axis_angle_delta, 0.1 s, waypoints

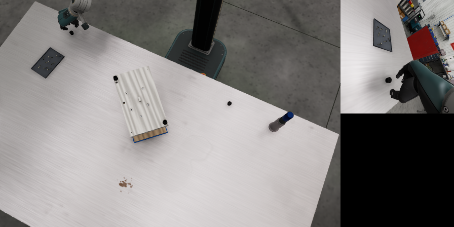R 445 -558 48, -19 -18 -97, 70 -71 0, 21, tips 15 21 124, 15 72 125, 7 43 74, -10 41 66, -21 39 60. Base. Camera 1006 275 1310, -28 -13 -95, -44 90 1

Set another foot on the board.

position: 0.1 0.0 -0.2; rotation: -0.71 0.70 -0.09 3.8; gripper: 2.2; thumb: 0.0 0.0 0.0; index: 0.0 0.0 0.1; middle: 0.0 0.1 0.0; ring: 0.0 0.0 0.0; little: 0.0 0.0 0.0
base: 0.0 0.0 0.0
